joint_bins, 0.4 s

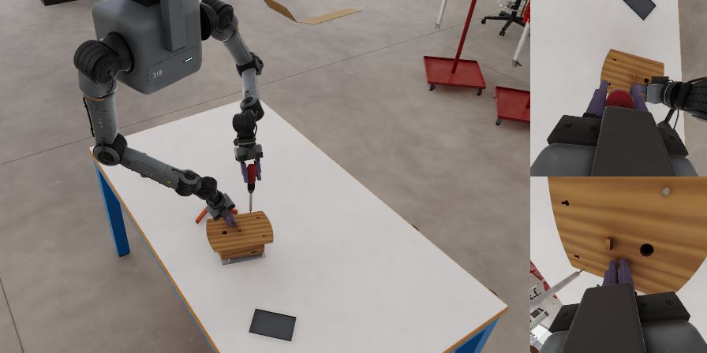R joints -11 2 -34 78 -7 -45 60, 304 29 877, 23 34 -91, -31 -86 -40, 7. L joints -7 38 -39 122 -24 -60 46, 339 110 1066, 42 -25 -87, -53 -85 -1, 39. Torso joints 725. Base. Camera 1274 -980 2277, -48 60 -64, 77 64 3

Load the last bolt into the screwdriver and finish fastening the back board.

128 128 128 128 128 128 128 24 129 128 125 122 135 133 123 1 128 128 128 128
